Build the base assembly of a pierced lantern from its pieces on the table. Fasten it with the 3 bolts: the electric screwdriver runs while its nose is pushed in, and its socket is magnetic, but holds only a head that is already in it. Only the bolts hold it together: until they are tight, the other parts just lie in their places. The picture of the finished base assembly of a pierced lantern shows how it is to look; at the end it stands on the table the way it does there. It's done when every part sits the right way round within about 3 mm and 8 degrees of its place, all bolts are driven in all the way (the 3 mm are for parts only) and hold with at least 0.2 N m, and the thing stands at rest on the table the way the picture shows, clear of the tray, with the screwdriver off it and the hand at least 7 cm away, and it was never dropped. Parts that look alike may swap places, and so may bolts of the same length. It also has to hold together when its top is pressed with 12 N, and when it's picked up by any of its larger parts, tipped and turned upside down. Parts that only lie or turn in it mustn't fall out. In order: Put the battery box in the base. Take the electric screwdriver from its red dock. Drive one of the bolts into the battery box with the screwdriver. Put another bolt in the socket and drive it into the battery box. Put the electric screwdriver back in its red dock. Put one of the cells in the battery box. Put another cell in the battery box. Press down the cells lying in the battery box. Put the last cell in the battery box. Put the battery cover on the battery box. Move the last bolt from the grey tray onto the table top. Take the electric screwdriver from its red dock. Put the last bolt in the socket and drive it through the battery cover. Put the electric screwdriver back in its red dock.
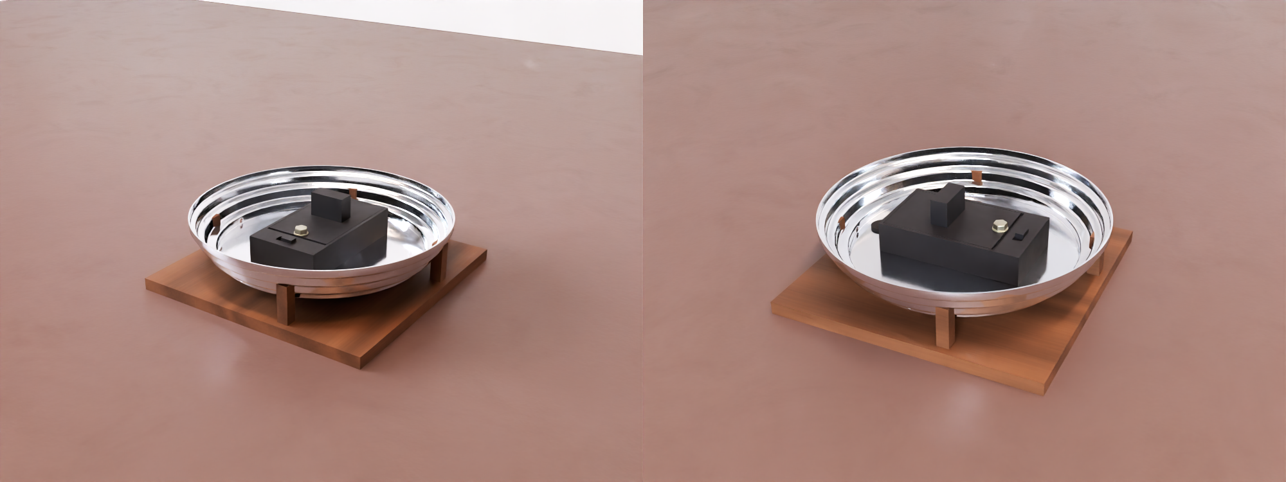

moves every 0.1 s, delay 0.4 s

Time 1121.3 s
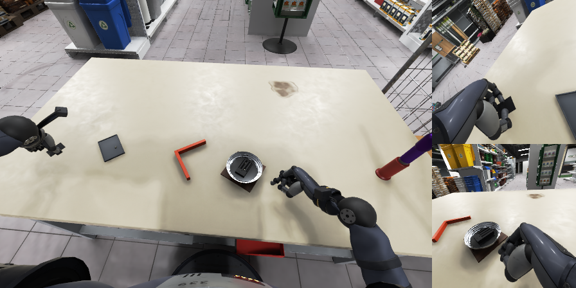C553 R548638311433573516514492599000t521544580i517547624m506543574r490540566l478539559e591622202 L362632340497600504583504444005t517468606i518439607m507456567r490458560l479459554e363561249

L506520495499496500500
L502512499
hold
L500501501501500500500t500499500i500502499
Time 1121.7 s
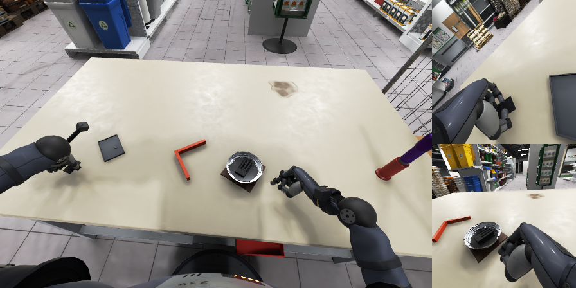C553 R548638311433573516514492599000t521544580i517547624m506543574r490540566l478539559e591622202 L371646331497600504593504464005t517468606i518439607m507456567r490458560l479459554e365573249

L500500500t500500501i500501500
L500500500500500500500t500502500i500499500
Lt500503501i500497500
Lt500504500i500496500
